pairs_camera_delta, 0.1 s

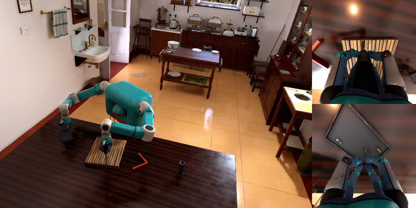R -775 218 2057, -7 87 48, -49 -46 74, 12, tips 0 -12 123, 13 0 123, 0 13 123, -13 0 123. L -360 329 1698, -12 87 47, -76 23 -61, 22, tips 0 20 123, 19 0 122, 0 -16 122, -15 0 122. Base. Camera 2069, 8 -87 -49

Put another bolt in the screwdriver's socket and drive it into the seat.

R: position x=+0 y=+0 z=+0 grip=+1 thumb thumb_x=+0 thumb_y=+0 thumb_z=+0 index index_x=+0 index_y=+0 index_z=+0 middle middle_x=+0 middle_y=-1 middle_z=+0 ring ring_x=+1 ring_y=+0 ring_z=+0 | L: position x=-1 y=+5 z=+2 rotation rx=+0.3 ry=+0.0 rz=+0.0 grip=-15 thumb thumb_x=-1 thumb_y=-22 thumb_z=-13 index index_x=-34 index_y=-2 index_z=-26 middle middle_x=-5 middle_y=+28 middle_z=-19 ring ring_x=+28 ring_y=-3 ring_z=-20 | base forward=+0 left=+0 turn_left=+0.0
